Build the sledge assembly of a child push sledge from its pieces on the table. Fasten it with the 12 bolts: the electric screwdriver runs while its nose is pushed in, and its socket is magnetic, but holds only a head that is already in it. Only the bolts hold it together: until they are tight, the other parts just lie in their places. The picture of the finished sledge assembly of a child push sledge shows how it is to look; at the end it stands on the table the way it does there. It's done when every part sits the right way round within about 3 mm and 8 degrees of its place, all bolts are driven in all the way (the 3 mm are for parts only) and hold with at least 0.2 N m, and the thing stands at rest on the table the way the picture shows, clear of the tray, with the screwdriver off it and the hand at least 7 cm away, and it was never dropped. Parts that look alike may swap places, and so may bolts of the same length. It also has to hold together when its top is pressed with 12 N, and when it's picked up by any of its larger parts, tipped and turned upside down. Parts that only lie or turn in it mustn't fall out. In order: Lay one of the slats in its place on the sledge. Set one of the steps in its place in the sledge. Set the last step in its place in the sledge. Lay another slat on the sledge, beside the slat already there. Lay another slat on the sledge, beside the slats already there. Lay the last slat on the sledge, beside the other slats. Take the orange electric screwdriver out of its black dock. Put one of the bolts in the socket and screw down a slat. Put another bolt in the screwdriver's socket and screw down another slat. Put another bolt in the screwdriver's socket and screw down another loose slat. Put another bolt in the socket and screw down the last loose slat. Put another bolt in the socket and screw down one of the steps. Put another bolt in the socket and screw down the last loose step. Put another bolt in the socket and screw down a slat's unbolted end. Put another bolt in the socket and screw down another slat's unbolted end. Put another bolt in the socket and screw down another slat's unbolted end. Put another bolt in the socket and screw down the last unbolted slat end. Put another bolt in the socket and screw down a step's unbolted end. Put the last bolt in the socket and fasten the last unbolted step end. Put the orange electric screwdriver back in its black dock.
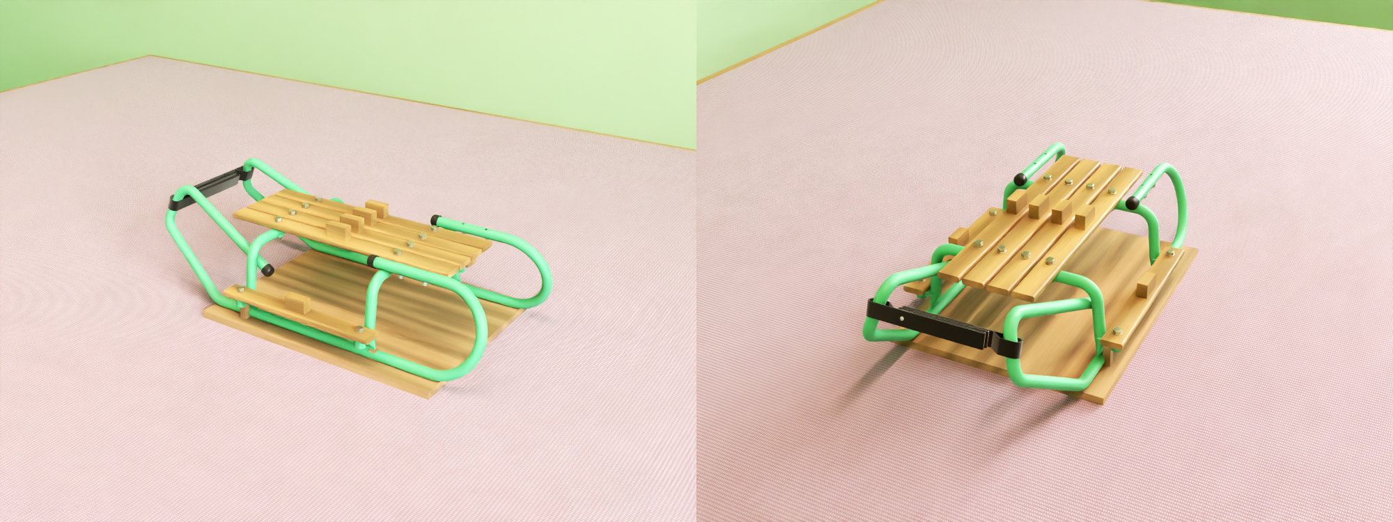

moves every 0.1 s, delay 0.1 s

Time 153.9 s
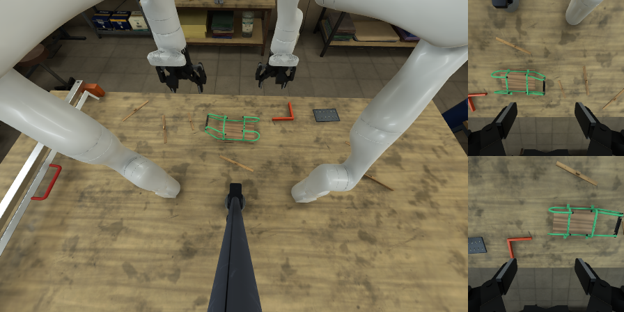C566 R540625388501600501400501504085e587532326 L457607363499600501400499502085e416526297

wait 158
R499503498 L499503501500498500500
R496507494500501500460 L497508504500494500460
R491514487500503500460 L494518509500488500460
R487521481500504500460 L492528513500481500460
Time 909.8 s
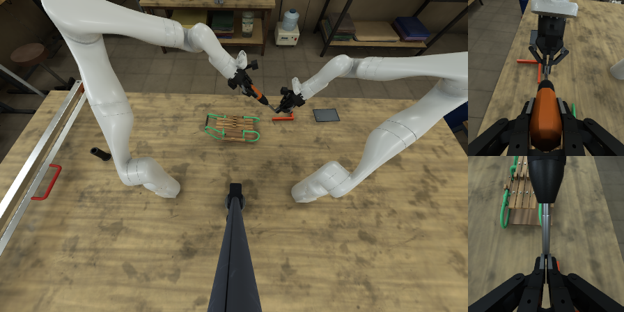C566 R559673396445583501503500600002e656576343 L526641397568573496509486401033e406553367

L500500499487486501500
L499500499486486500500
L499500500486487501500
R500499500 L500499500487488501500
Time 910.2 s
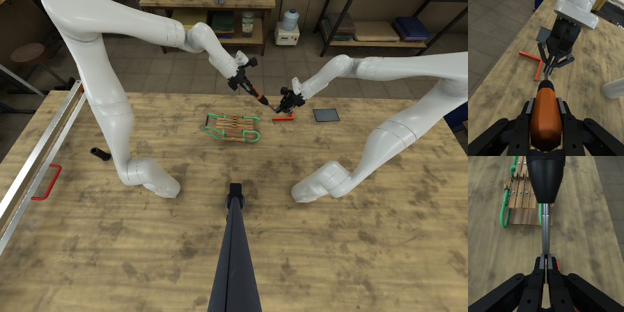C566 R559673396445583501503500600002e656576343 L526641397568573495528467410033e408551365

L501500499491491501500
R500498500
L500500500
hold
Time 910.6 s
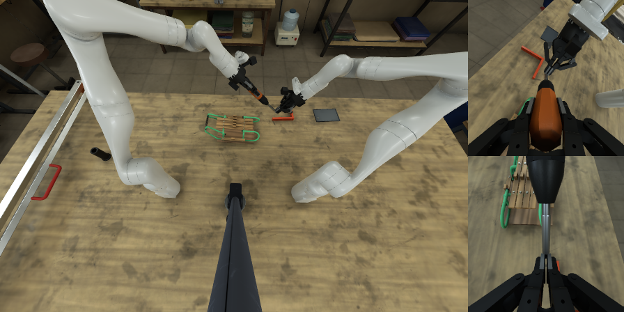C566 R560672396445583501503501600002e656576343 L526641397568573495536460415033e409550364

hold
hold
hold
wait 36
R500500500500500500514
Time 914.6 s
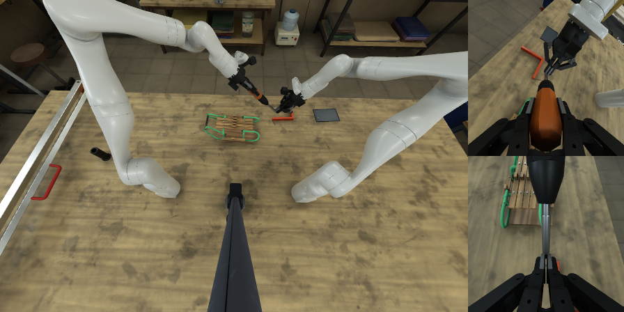C566 R560672396445583501503501600002e656576343 L526641397569573495535460415033e409550365

R500501500500500500504
hold
hold
hold
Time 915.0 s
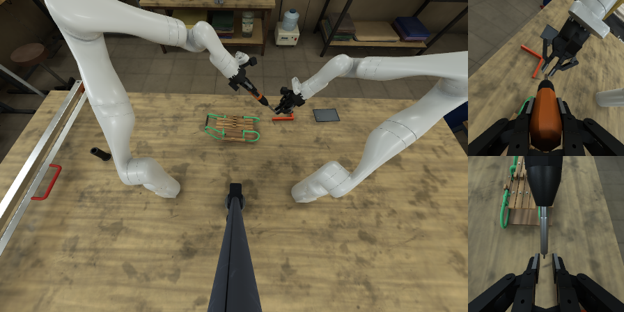C566 R559673396445583501503500600009e656576343 L526641397568573495536461415033e410550364

R500500500 L499498500
L499497501
R502501500 L497496500
R504504500 L496493499500500500500
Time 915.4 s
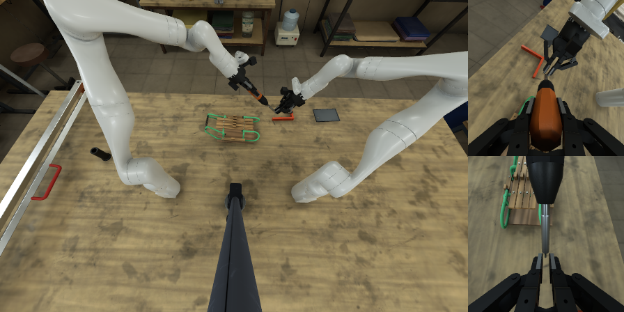C566 R560673396445583501503500600010e656576343 L526641397568573494536461415033e409550364

R507507499 L494488496500501502500
R503507498499499501496 L493484491499503505500
R496506496499499502500 L492482484500506510500
R485504493498499503500 L491485476500510514500
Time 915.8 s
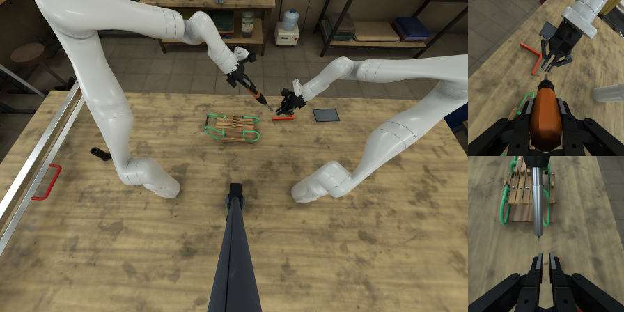C566 R561675395444583500503501600001e658579344 L523636393561579491535463414033e412545359

R474501489497498504500 L491488469502513518500
R465498486496497505500 L489493465504515522500
R456496482496496506500 L490495462506518523500
R452495481496496506500 L490496463508519524500
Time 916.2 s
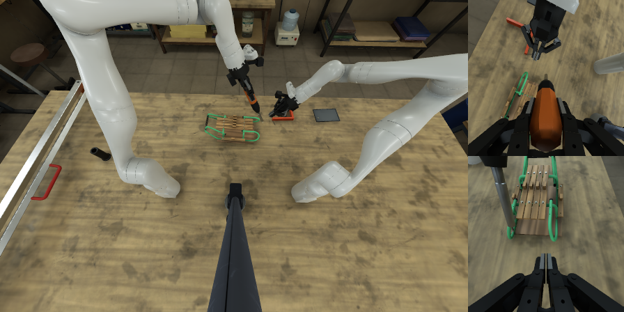C566 R547675389438578494498507600002e654582351 L518632379532593485524477406033e425541351

R452495483496496506500 L489496465510519522500
R457497485496497506500 L491496468511518519500
R464502487497497506500 L493500474510515515500
R473508490498498504500 L496508481507511511500
